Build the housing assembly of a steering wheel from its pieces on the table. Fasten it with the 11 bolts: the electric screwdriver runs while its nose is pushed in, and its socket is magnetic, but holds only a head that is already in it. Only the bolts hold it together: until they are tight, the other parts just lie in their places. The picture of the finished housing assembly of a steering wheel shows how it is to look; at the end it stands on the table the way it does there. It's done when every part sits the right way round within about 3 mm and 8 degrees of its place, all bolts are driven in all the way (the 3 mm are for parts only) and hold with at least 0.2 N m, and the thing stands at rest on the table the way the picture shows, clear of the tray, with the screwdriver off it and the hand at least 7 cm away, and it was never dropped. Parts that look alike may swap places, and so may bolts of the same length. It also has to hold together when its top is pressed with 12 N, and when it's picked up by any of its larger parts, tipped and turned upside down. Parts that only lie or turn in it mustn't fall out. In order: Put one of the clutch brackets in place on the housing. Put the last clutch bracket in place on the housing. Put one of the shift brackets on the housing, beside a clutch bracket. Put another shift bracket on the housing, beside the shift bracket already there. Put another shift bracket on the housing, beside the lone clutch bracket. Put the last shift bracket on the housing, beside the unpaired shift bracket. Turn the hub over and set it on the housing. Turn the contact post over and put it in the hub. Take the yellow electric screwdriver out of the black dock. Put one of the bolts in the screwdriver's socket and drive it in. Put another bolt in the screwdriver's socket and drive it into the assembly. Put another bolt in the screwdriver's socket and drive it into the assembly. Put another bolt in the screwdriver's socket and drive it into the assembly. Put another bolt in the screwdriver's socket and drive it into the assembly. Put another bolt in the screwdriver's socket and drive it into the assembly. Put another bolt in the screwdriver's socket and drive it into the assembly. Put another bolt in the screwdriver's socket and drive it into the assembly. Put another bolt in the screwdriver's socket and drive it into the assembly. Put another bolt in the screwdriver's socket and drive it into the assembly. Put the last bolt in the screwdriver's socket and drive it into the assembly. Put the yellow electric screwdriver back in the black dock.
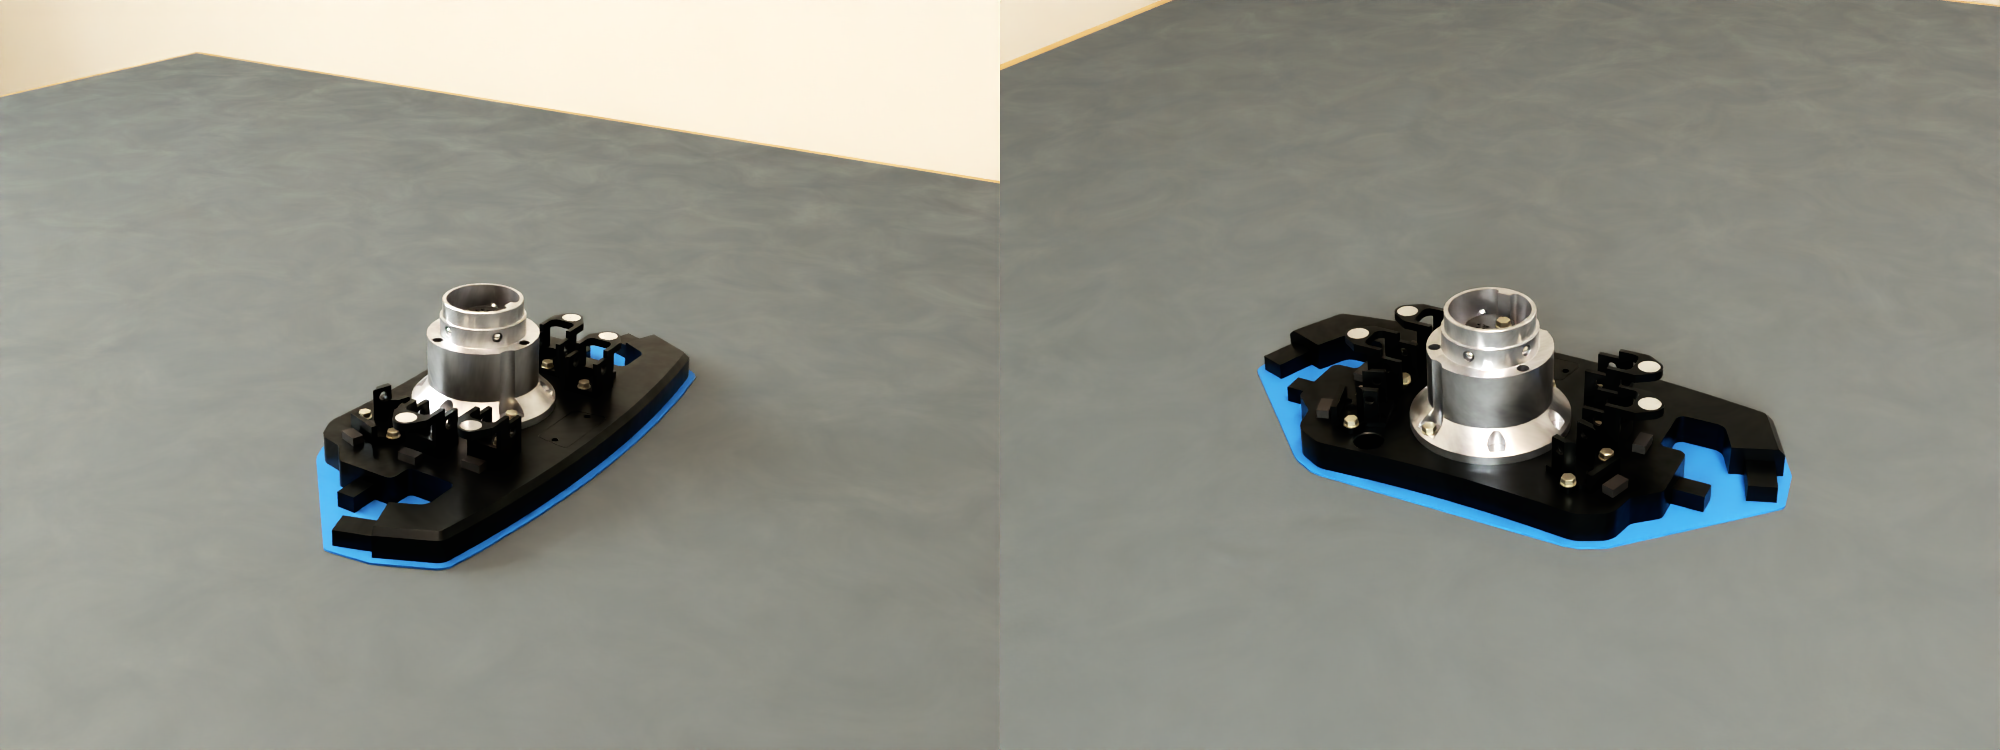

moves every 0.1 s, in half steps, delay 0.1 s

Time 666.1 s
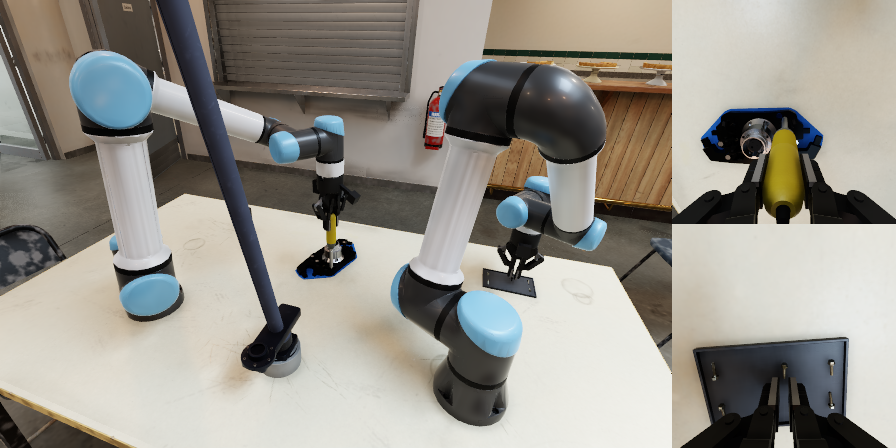C528 R637662472500600500591500459008 L496626481502600501438502422029

hold
hold
L500510500
hold
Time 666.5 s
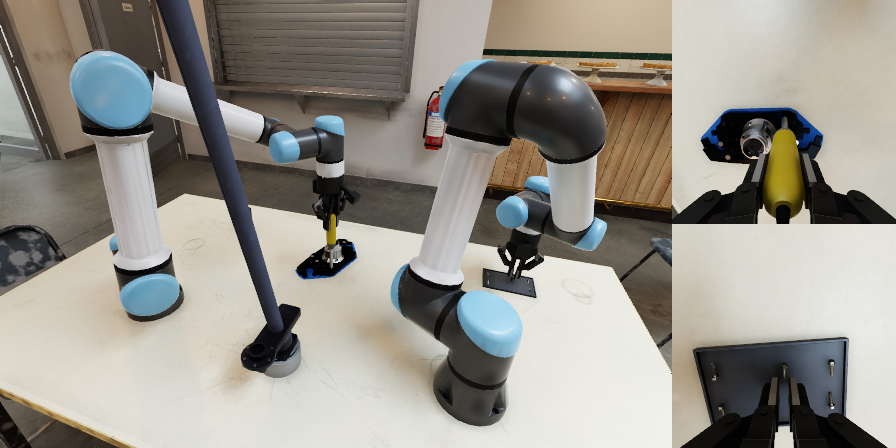C528 R637662472500600500591500459008 L497626481502600501438502422029

hold
hold
hold
hold
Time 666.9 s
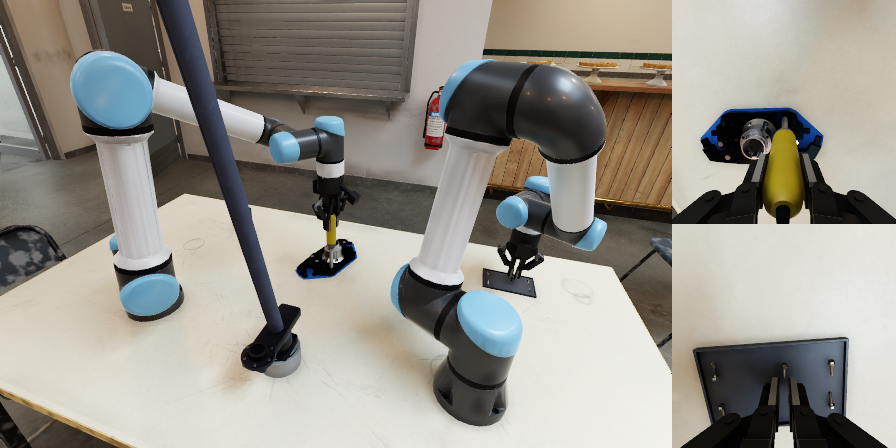C528 R637662472500600500591500459008 L497626481502600501438502422029

hold
L498510499
hold
hold
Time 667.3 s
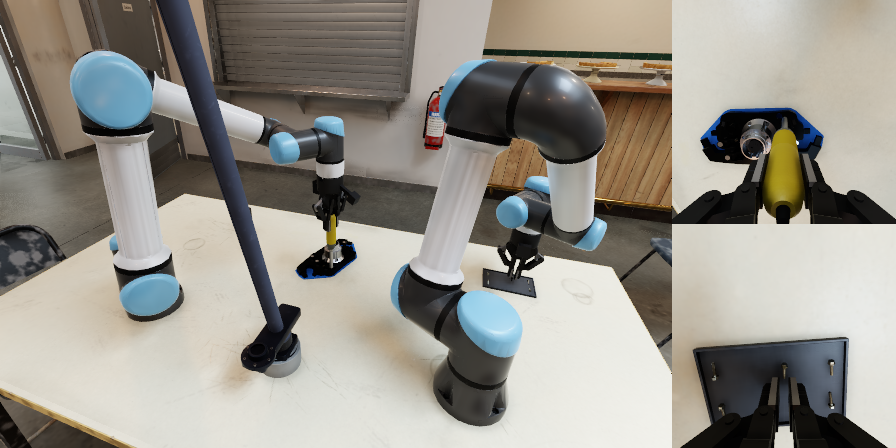C528 R637662472500600500591500459008 L496626481502600501438502422029

L500508500
hold
L500510500
hold
